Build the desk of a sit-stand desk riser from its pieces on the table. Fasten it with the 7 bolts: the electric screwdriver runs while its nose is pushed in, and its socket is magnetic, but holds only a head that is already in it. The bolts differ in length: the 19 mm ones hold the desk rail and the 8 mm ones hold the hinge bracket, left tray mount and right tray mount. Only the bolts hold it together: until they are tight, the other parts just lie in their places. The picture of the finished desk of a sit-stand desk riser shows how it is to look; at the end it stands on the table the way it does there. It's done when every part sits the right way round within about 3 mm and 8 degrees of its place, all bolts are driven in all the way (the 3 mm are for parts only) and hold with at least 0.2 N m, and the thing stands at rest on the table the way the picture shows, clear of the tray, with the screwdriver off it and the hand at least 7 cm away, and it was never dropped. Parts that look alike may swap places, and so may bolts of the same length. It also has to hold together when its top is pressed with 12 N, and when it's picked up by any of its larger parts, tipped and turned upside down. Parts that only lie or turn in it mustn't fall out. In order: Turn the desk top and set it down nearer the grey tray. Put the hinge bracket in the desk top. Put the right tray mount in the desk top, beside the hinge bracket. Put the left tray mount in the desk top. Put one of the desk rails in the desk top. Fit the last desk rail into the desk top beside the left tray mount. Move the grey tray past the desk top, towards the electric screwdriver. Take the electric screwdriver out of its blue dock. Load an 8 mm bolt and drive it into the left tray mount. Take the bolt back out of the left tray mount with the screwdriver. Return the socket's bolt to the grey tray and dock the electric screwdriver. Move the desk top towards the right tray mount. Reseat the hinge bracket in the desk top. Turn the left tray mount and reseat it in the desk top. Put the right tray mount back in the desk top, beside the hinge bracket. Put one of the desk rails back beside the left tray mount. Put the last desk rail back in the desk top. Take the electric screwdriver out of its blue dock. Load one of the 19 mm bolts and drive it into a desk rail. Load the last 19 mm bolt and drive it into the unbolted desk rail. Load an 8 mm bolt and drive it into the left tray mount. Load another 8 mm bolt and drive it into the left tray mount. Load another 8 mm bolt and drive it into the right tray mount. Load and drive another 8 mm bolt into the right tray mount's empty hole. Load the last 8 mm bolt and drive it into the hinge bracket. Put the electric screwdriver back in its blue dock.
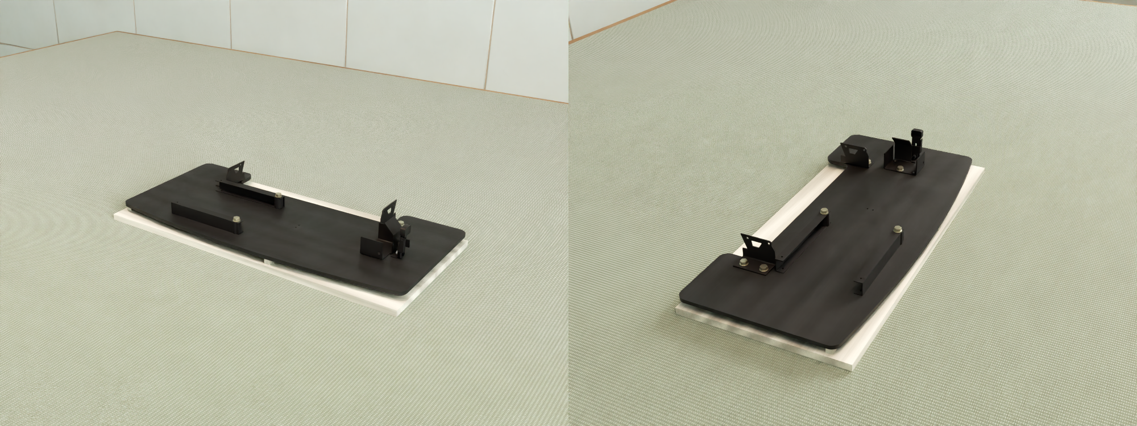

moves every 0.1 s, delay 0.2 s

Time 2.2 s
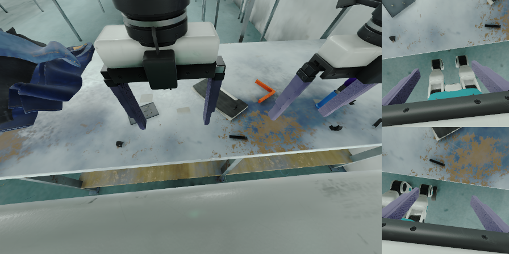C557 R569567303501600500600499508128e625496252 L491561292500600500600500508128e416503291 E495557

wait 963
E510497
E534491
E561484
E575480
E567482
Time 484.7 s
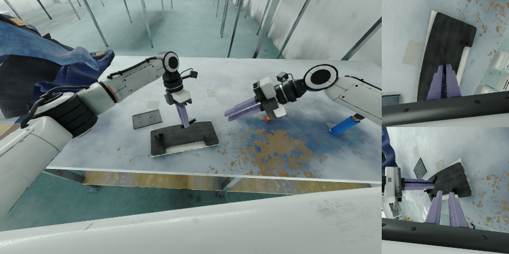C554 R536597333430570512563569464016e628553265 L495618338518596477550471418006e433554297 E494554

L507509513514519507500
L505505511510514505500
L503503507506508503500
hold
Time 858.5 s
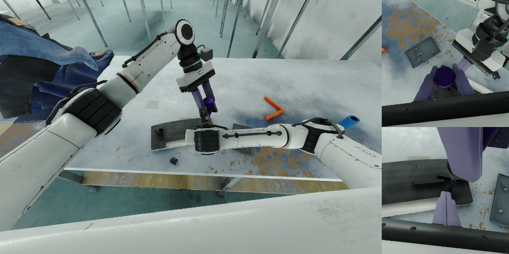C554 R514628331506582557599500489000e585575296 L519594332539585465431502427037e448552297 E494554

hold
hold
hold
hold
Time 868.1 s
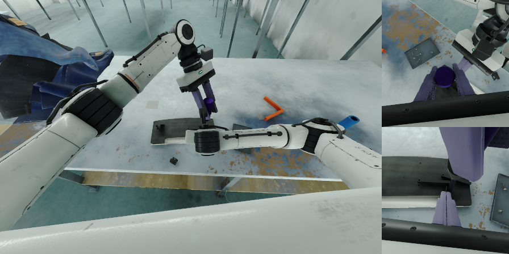C554 R514628331506581558599500490000e585575296 L519594332539585464431501427037e449552298 E494554

hold
hold
hold
hold
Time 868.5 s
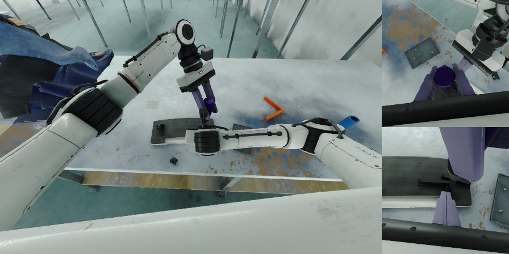C554 R514628331506581558599500490000e585575296 L519594332539585464431501427037e449552298 E494554

hold
hold
hold
hold
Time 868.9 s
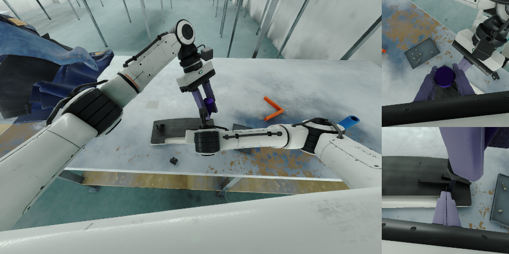C554 R514628331506581558599500490000e585575296 L519594332539585464431501427037e449552298 E494554

hold
hold
hold
hold
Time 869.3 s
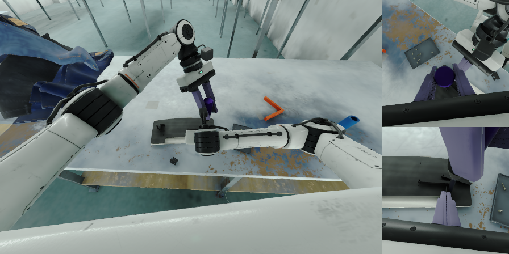C554 R514628331506581558599500490000e585575296 L519594332539585464431501427037e449552298 E494554

hold
hold
hold
hold
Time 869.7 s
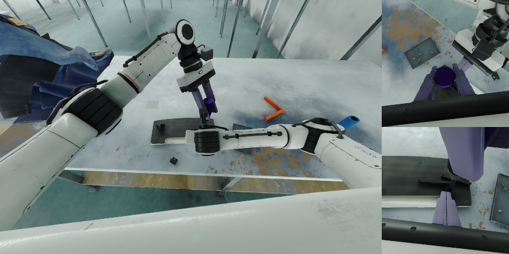C554 R514628331506581558599500490000e585575296 L519594332539585464431501427037e449552298 E494554

hold
hold
hold
hold
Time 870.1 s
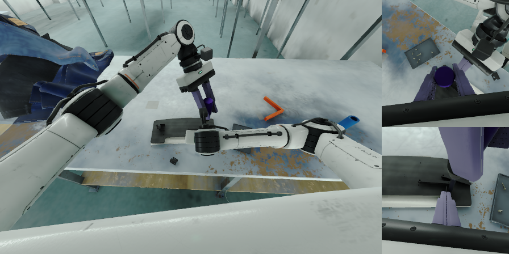C554 R514628331506582558599500490000e585575296 L519594332539585464431501427037e449552298 E494554

hold
hold
hold
L499502501
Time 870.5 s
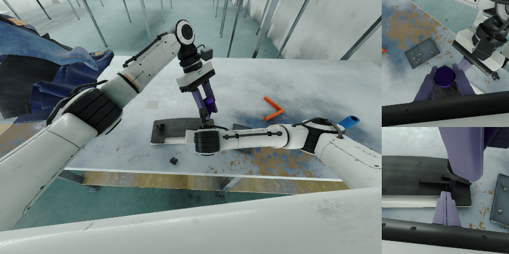C554 R514628331506582558599500490000e585575296 L519594332539585464431501427037e449552297 E494554

L500501501
hold
L501500501
hold
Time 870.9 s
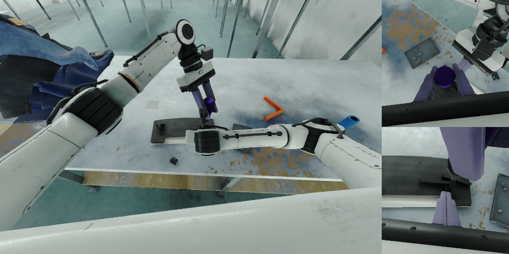C554 R514628331506582558599500490000e585575296 L519594332539585464431500427037e449552298 E494554

L501500500
hold
hold
hold
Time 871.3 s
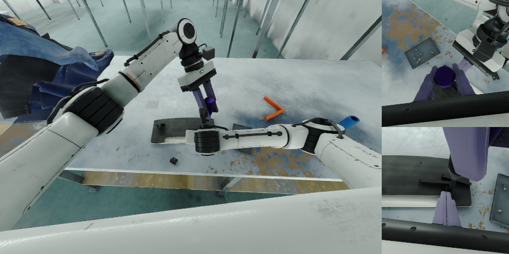C554 R514628331506581558599500489000e585575296 L520593332538585464431500427037e450551298 E494554

hold
hold
hold
hold
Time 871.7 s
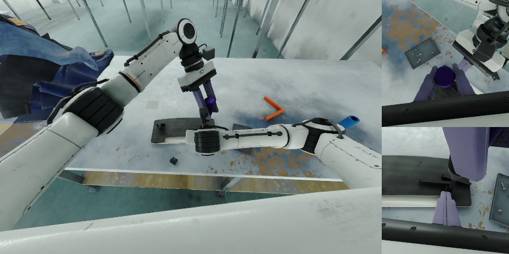C554 R514628331506581558599500489000e585575296 L520593332538585464431500427037e450551297 E494554

hold
hold
hold
hold
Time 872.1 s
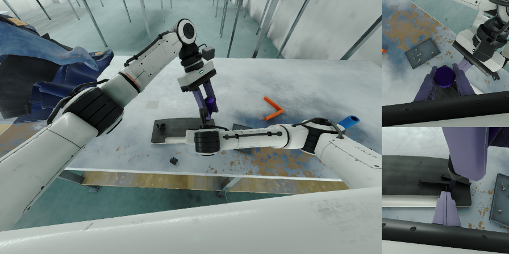C554 R514628331507581558599500489000e585575296 L520593332539585464431500427037e450551297 E494554

hold
hold
hold
hold
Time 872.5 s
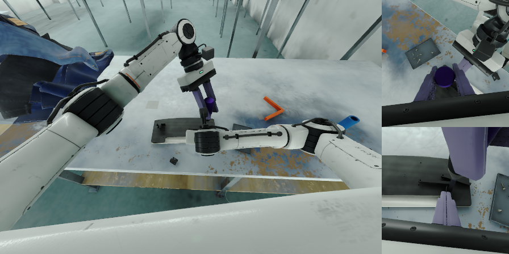C554 R514628331507581558599500489000e585575296 L520593332539585464431501427037e449551297 E494554

hold
hold
hold
hold
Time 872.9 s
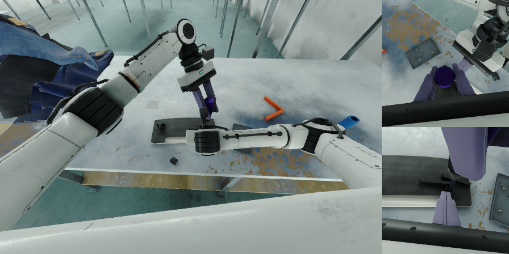C554 R514628331507581558599500489000e585575296 L520593332539585464431500427037e449551297 E494554

hold
hold
hold
hold
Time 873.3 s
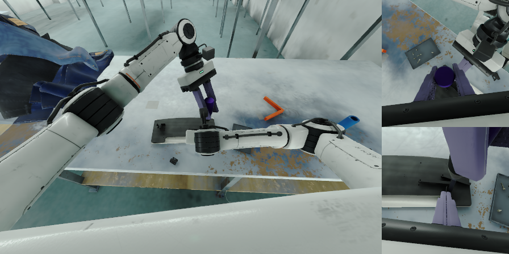C554 R514628331507581558599500489000e585575296 L520593332539585464431500427037e449551297 E494554

hold
hold
hold
hold
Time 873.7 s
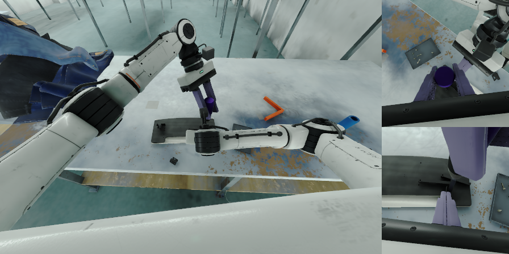C554 R514628331507581558599500489000e585575296 L520593332539585464431500427037e450551297 E494554

hold
hold
hold
hold
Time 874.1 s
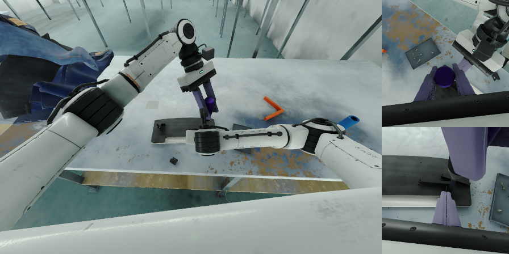C554 R514628331507581558599500489000e585575296 L520593332539585464431501427037e449551297 E494554

hold
hold
hold
hold
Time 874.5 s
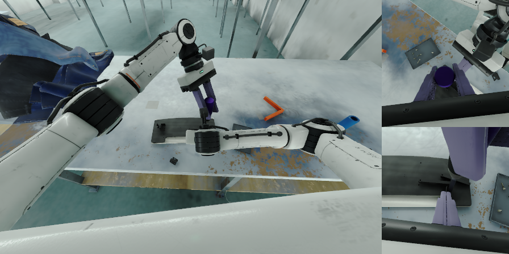C554 R514628331507581558599500489000e585575296 L520593332539585464431500427037e449551297 E494554

hold
hold
hold
hold
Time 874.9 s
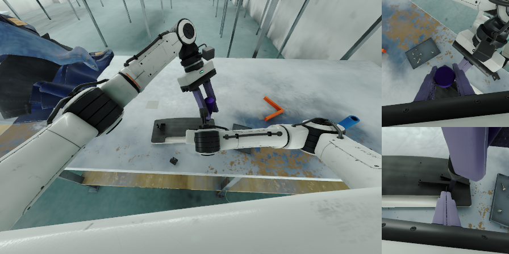C554 R514628331507581558599500489000e585575296 L520593332539585464431501427037e449551297 E494554

hold
hold
hold
hold
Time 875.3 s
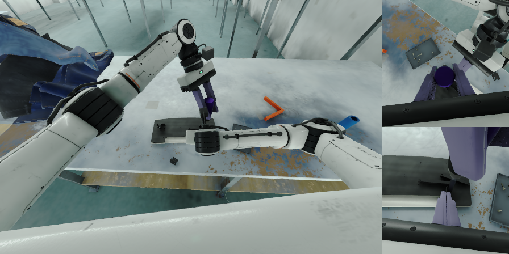C554 R514628331507581558599500489000e585575296 L520593332539585464431501427037e449551297 E494554

hold
hold
hold
hold
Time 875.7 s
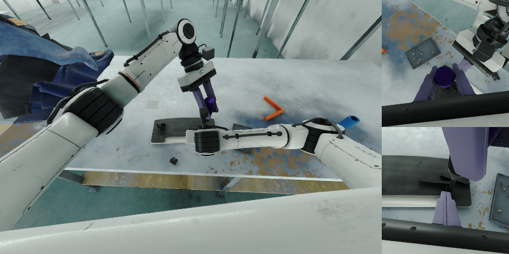C554 R514628331507581558599500489000e585575296 L520593332539585464431501427037e449551297 E494554

hold
hold
hold
hold
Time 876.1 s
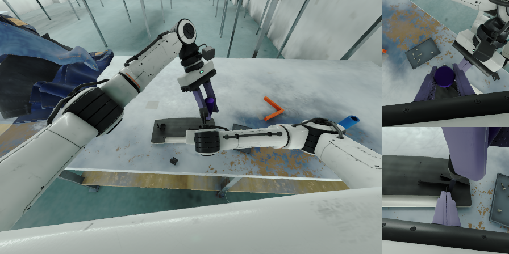C554 R514628331507581558599500489000e585575296 L520593332539585464431500427037e449551297 E494554

hold
hold
hold
hold
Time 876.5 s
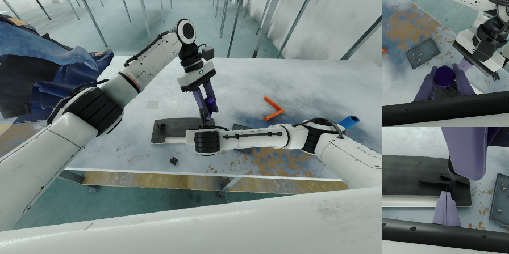C554 R514628331507581558599500489000e585575296 L520593332539585464431501427037e449551297 E494554

hold
hold
hold
hold
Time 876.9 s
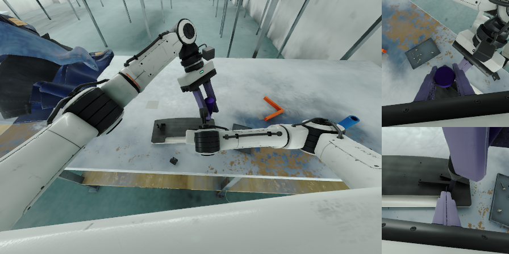C554 R514628331507581558599500489000e585575296 L520593332539585464431501427037e449551297 E494554

hold
hold
hold
hold
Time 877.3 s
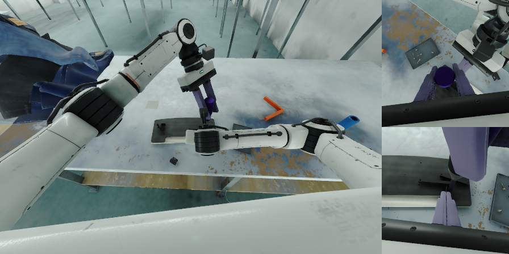C554 R514628331507581558599500489000e585575296 L520593332539585464431501427037e449551297 E494554

hold
hold
hold
hold
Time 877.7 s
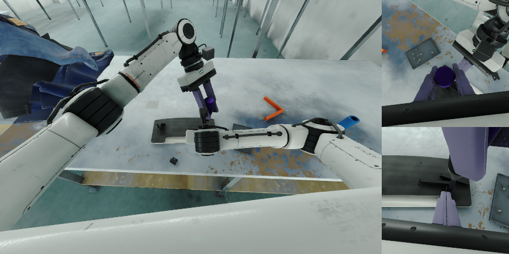C554 R514628331507581558599500489000e585575296 L520593332539585464431501427037e449551297 E494554

hold
hold
hold
hold
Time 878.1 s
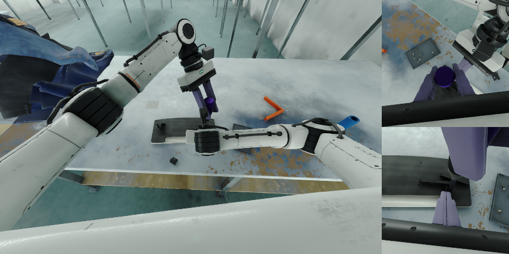C554 R514628331507581558599500489000e585575296 L520593332538585464431501427037e449551297 E494554

hold
hold
hold
hold
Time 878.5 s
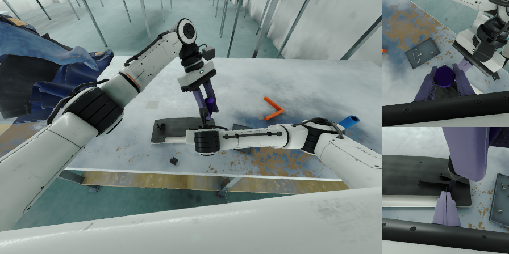C554 R514628331507581558599500489000e585575296 L520593332538585464431501427037e450551297 E494554

hold
hold
hold
hold
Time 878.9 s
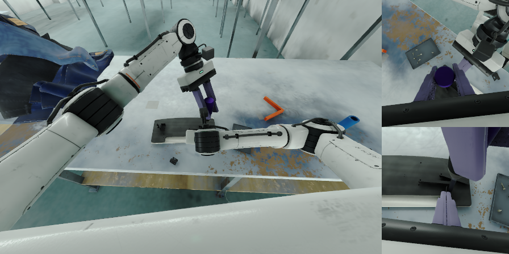C554 R514628331507581558599500489000e585575296 L520593332539585464431501427037e449551297 E494554

hold
hold
hold
hold
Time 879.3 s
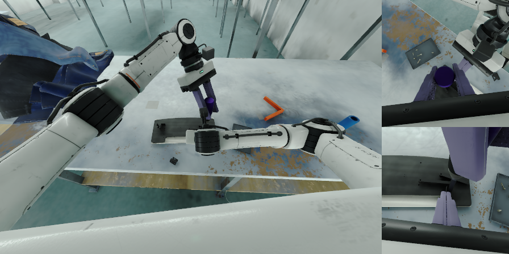C554 R514628331507581558599500489000e585575296 L520593332539585464431501427037e449551297 E494554

hold
hold
hold
hold
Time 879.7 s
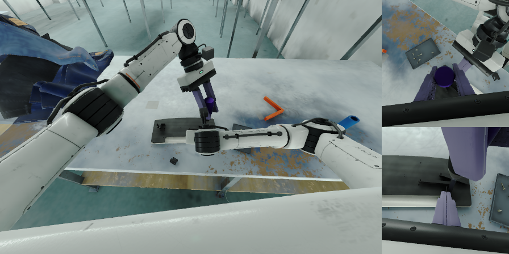C554 R514628331507581558599500489000e585575296 L520593332539585464431501427037e449551297 E494554

hold
hold
hold
hold
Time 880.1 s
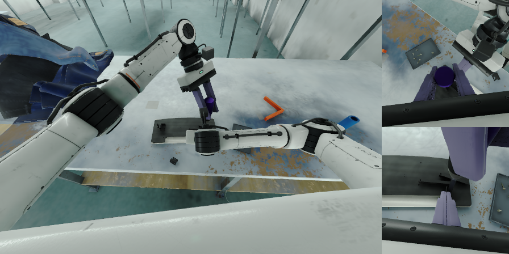C554 R514628331507581558599500489000e585575296 L520593332539585464431501427037e449551297 E494554

hold
hold
hold
hold
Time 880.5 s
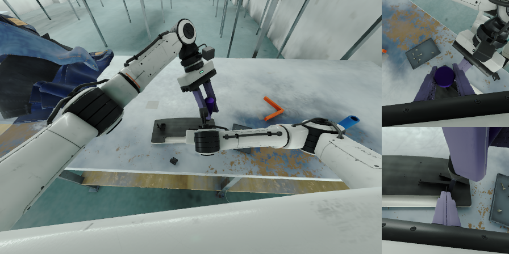C554 R514628331507581558599500489000e585575296 L520593332539585464431501427037e449551297 E494554

hold
hold
hold
hold
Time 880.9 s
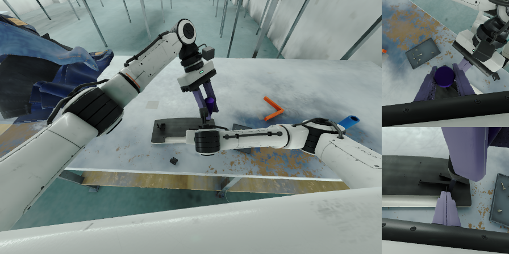C554 R514628331507581558599500489000e585575296 L520593332539585464431501427037e449551297 E494554

hold
hold
hold
hold
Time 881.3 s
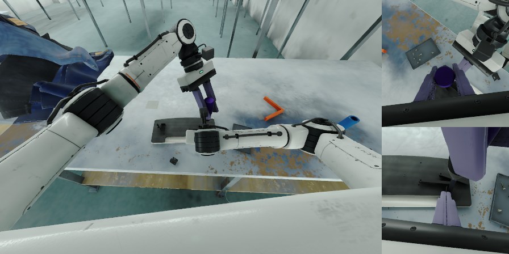C554 R514628331507581558599500489000e585575296 L520593332539585464431501427037e449551297 E494554

hold
hold
hold
hold
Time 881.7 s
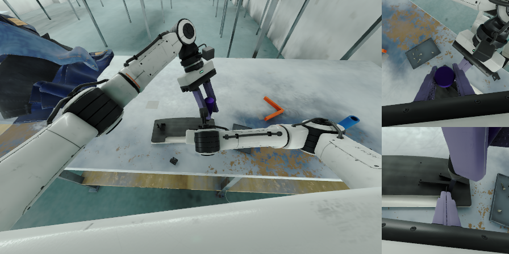C554 R514628331507581558599500489000e585575296 L520593332539585464431501427037e449551297 E494554

hold
hold
hold
hold
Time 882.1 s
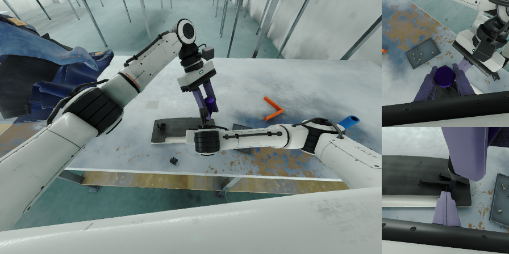C554 R514628331507581558599500489000e585575296 L520593332539585464431501427037e449551297 E494554

hold
hold
hold
hold
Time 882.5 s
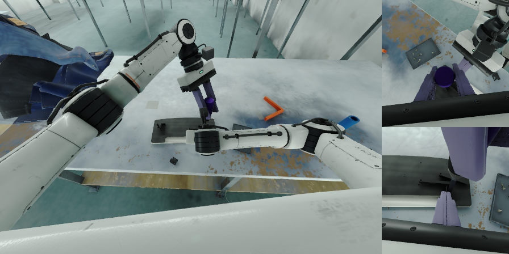C554 R514628331507581558599500489000e585575296 L520593332539585464431501427037e449551297 E494554

hold
hold
hold
hold
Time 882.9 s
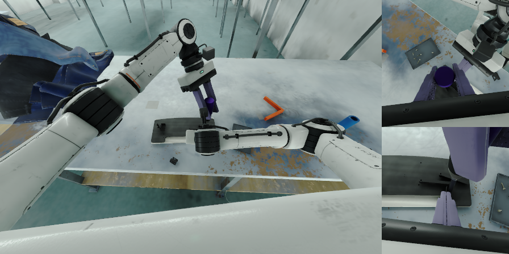C554 R514628331507581558599500489000e585575296 L520593332539585464431501427037e449551297 E494554

hold
hold
hold
hold
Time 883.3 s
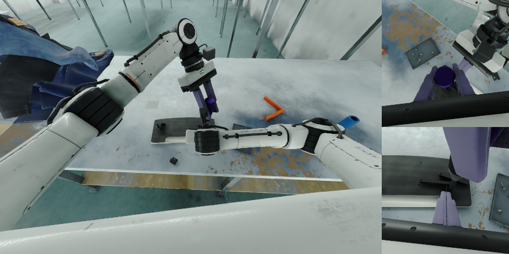C554 R514628331507581558599500489000e585575296 L520593332538585464431501427037e449551297 E494554

hold
hold
hold
hold
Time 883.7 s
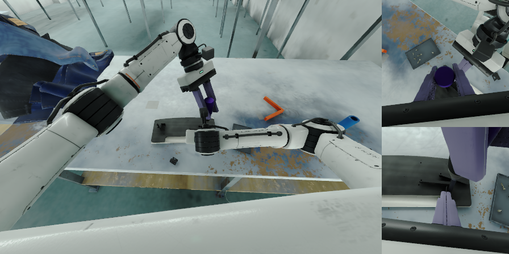C554 R514628331507581558599500489000e585575296 L520593332539585464431501427037e449551297 E494554

hold
hold
hold
hold
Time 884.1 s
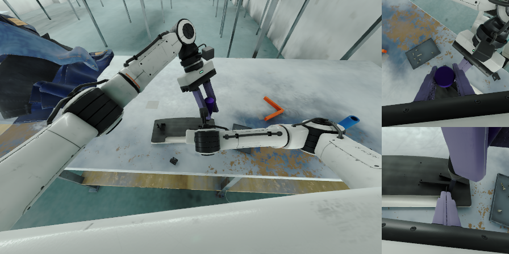C554 R514628331507581558599500489000e585575296 L520593332539585464431501427037e449551297 E494554

hold
hold
hold
hold
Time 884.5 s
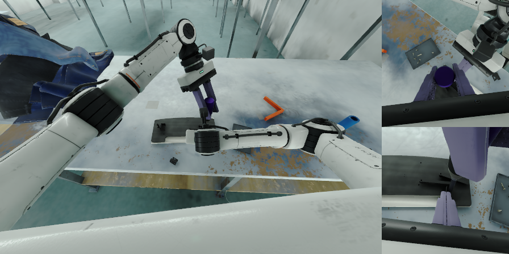C554 R514628331507581558599500489000e585575296 L520593332539585464431501427037e449551297 E494554

hold
hold
hold
hold
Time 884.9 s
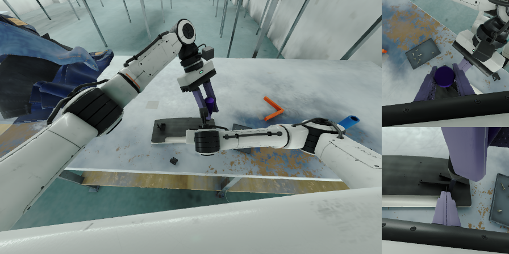C554 R514628331507581558599500489000e585575296 L520593332539585464431501427037e449552297 E494554

hold
hold
hold
hold
